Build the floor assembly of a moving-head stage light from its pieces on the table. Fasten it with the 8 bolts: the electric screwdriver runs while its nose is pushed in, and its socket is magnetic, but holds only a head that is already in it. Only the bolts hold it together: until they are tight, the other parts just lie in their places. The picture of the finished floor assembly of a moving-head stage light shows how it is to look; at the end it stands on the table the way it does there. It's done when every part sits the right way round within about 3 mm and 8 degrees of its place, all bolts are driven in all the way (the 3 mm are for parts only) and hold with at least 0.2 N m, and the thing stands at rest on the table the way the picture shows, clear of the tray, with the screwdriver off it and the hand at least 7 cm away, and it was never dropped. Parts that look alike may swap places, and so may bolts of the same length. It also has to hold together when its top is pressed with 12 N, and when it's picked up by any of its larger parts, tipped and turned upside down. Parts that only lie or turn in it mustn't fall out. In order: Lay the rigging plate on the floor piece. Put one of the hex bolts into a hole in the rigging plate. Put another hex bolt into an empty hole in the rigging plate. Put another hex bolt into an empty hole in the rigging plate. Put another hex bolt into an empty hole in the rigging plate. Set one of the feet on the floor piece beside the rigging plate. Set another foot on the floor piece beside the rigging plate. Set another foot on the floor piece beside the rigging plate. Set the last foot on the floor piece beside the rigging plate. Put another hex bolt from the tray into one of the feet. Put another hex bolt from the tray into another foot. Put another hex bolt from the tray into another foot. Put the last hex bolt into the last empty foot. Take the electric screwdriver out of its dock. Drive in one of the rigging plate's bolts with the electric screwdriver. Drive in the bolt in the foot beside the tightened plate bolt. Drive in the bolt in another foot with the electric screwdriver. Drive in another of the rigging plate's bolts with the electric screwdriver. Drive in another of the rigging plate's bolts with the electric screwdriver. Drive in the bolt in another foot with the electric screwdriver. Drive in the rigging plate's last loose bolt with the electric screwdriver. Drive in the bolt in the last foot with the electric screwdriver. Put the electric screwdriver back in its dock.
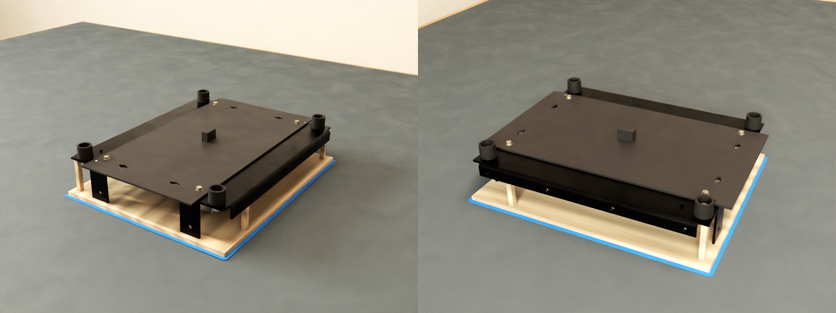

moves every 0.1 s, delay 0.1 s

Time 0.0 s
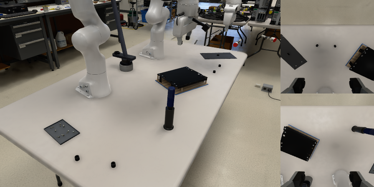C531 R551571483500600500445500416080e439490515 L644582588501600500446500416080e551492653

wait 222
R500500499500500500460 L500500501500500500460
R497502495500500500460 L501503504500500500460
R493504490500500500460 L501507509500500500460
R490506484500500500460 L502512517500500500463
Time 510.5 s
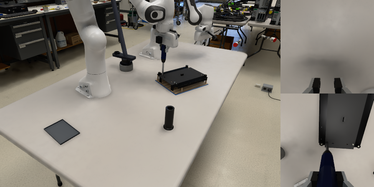C531 R535602542500600499555500416029e439490511 L626626648501600500420501439025e548491665

hold
hold
hold
hold
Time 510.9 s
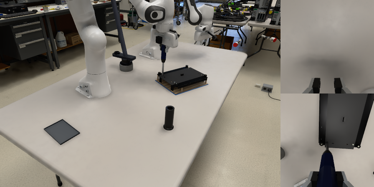C531 R535602542500600499555500416029e439490511 L626626648501600500420501439025e548491665

hold
R499504499
hold
hold
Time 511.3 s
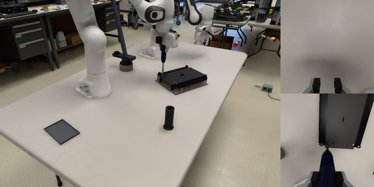C531 R535603542500600500555500416029e438490510 L626626648501600500420501439025e548491665

hold
hold
R500504500
hold
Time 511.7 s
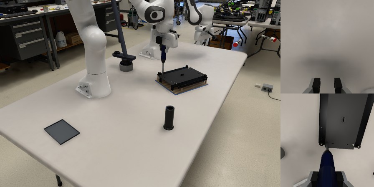C531 R535603542500600500555500416029e439490510 L626625648501600500420501439025e548491665

hold
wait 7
R499504500
hold
hold
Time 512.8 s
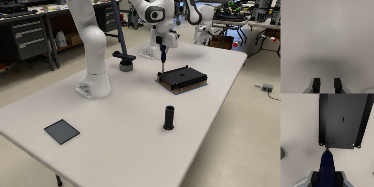C531 R535603542500600500555500416029e439490511 L626626648501600500420501439025e548491665

hold
hold
hold
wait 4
Re494500527
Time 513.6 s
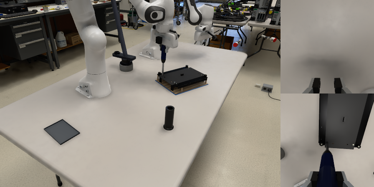C531 R535603542500600500555500416029e439490511 L626626648501600500420501439025e548491665

hold
hold
hold
hold
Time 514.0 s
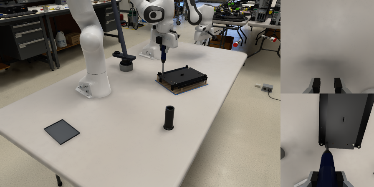C531 R535603542500600500555500416029e437490517 L626625648501600500421501439025e548491665

hold
hold
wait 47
R499500500
R499494500
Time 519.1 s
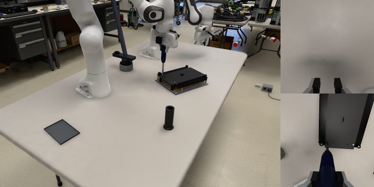C531 R535602542500600500555500416029e436490517 L626626648501600500420501439025e548491665

R499488501
R499483502
R496483506
R490489511
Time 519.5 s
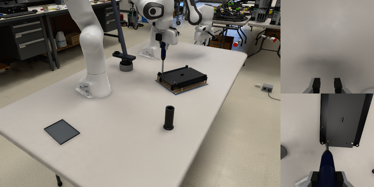C531 R534597543500600500555500416029e432490517 L626626648501600500420501439025e548491665

R488497512
R491501509
R495504505
R498504502
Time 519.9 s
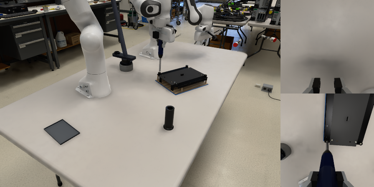C531 R530597547500600500555500416029e429490517 L626626648501600500420501439025e548491665

R499503500
hold
hold
hold
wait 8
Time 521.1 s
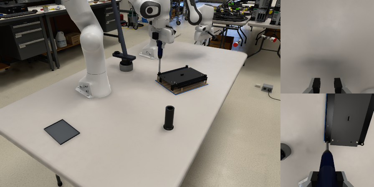C531 R530598547500600500555500416029e430490517 L626626648501600500420501439025e548491665

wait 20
R500500499
R500502499
R500503499
R500503500
R500502500
R500502500
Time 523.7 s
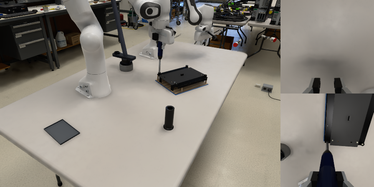C531 R530599547500600500555500416029e430490517 L626626648501600500420501439025e548491665

R500502500
R501502500
hold
hold
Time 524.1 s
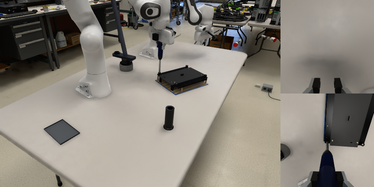C531 R531599547500600500555500416029e431490517 L626626648501600500420501439025e548491665

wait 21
R499503500
R499504500
R499504500
hold
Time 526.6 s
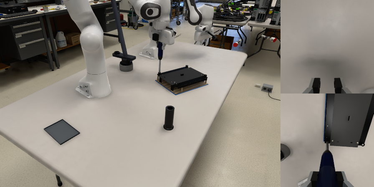C531 R530600547500600500555500416029e431490517 L626626648501600500420501439025e548491665

R499504500
hold
R499504500
hold
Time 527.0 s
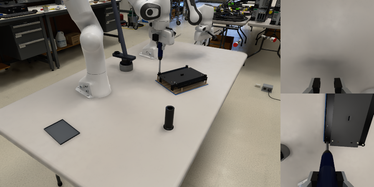C531 R530600547500600500555500416029e431490517 L626626648501600500420501439025e548491665

R499504500
hold
R499504500
hold
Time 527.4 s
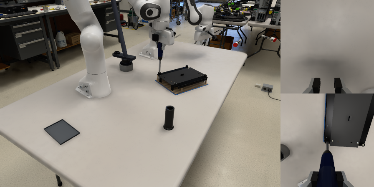C531 R530600547500600500555500416029e431490517 L626626648501600500420501439025e548491665

R500505500
hold
hold
hold
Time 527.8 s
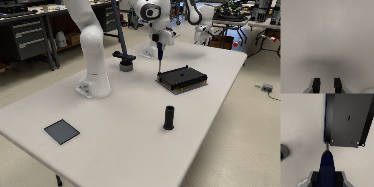C531 R530601547500600500555500416029e432490517 L626625648501600500420501439025e548491665

hold
R499504500
hold
hold
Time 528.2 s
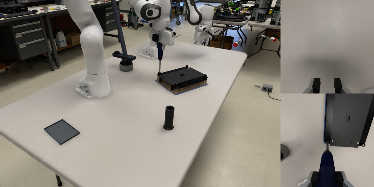C531 R530601547500600500555500416029e432490517 L626626648501600500420501439025e548491665

R499504500
hold
R499505500
hold
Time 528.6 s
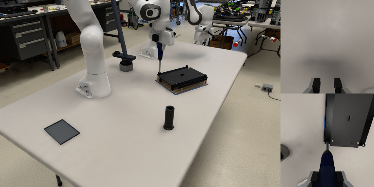C531 R530601547500600500555500416029e432490517 L626626648501600500420501439025e548491665

hold
hold
hold
hold
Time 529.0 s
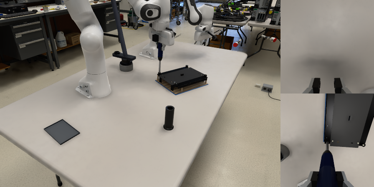C531 R530601547500600500555500416029e432490517 L626626648501600500420501439025e548491665

hold
hold
R499505500
hold
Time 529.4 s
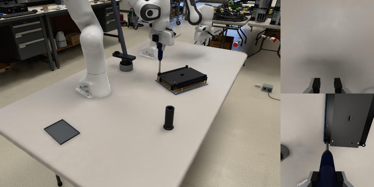C531 R530601547500600500555500416029e432490517 L626626648501600500420501439025e548491665

hold
hold
hold
hold
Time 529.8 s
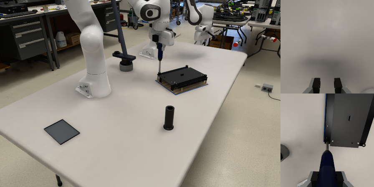C531 R530601547500600500555500416029e432490517 L626626648501600500420501439025e548491665

hold
hold
hold
hold
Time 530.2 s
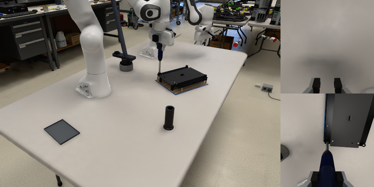C531 R530601547500600500555500416029e432490517 L626626648501600500420501439025e548491665

hold
R499505500
hold
R499504500
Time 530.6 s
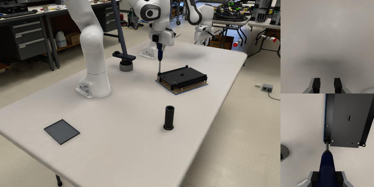C531 R530602547500600500555500416029e432490517 L626626648501600500420501439025e548491665

hold
hold
hold
hold
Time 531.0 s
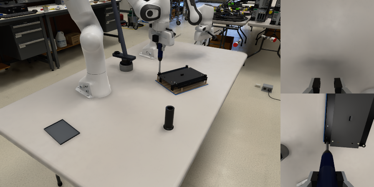C531 R530602547500600500555500417029e432490517 L626626648501600500420501439025e548491665

hold
hold
Re501500506
hold
hold
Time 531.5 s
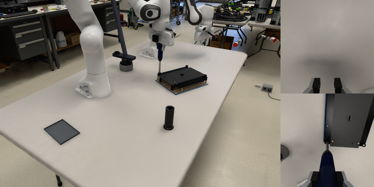C531 R530602547500600500555500416029e432490519 L626625648501600500420501439025e548491665

hold
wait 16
R499502500
R499497500
R500489500
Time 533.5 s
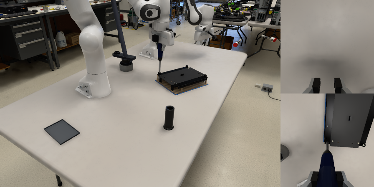C531 R530601547500600500555500416029e431490519 L626626648501600500420501439025e548491665

R503480502
R510472506
R520472512
R530477517
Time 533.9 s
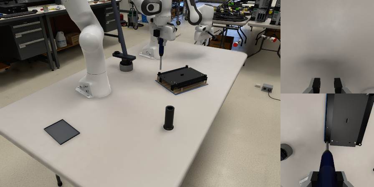C531 R534592549500600500555500416029e430490519 L626625648501600500421501439025e548491665

R539483522
R544489524
R546495526
R547499526
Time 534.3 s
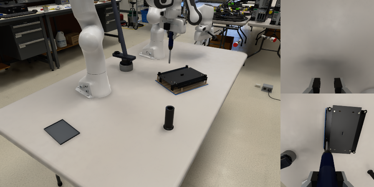C531 R552587559499600499555500416029e448491520 L626625648501600500420501439025e548491665

R548500527
R547500527
R544500527
R538501524
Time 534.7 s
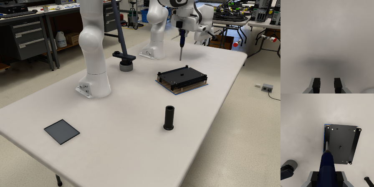C531 R571587569499600499555500416029e469497522 L626625648501600500420501439025e548491665

R528504518
R519506511
R510508505
R504507503
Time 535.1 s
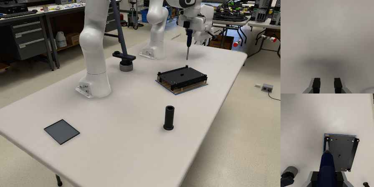C531 R580589575499600499555500416029e478502523 L626626648501600500420501439025e548491665

hold
hold
hold
hold
hold
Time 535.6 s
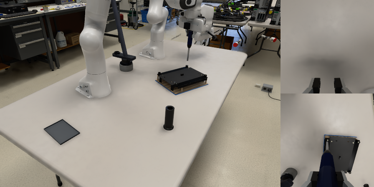C531 R581590575500600500555500416029e479502523 L626626648501600500421501439025e548491665

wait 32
R500502499
R500505499
R500510498
R500512499
R500513499
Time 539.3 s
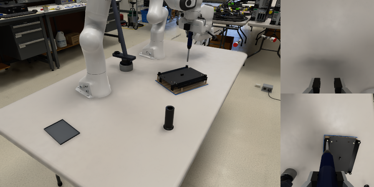C531 R581593575500600500555500416029e480503523 L626626648501600500420501439025e548491665

R500511500
R500508500
R501505501
R501503500
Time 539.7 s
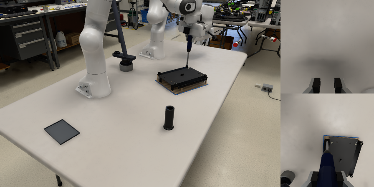C531 R581598574500600500555500416029e481504524 L626626648501600500420501439025e548491665

R500502500
R500501500
hold
R500501500
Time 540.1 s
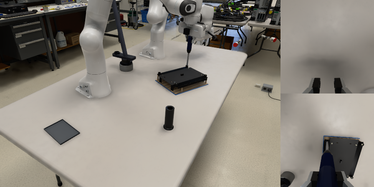C531 R581599575500600500555500416029e482504524 L626626648501600500420501439025e548491665

R499501501
hold
R499500501
hold
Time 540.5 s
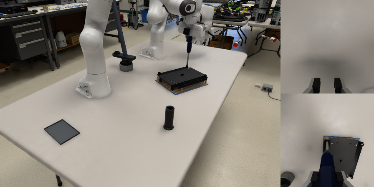C531 R581599575500600499555499416029e481504524 L626626648501600500420501439025e548491665

hold
hold
hold
hold
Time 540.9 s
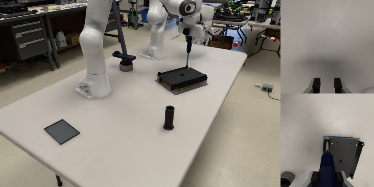C531 R580599575500600500555500416029e482504524 L626626648501600500420501439025e548491665

hold
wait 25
R499500500
hold
R499500500
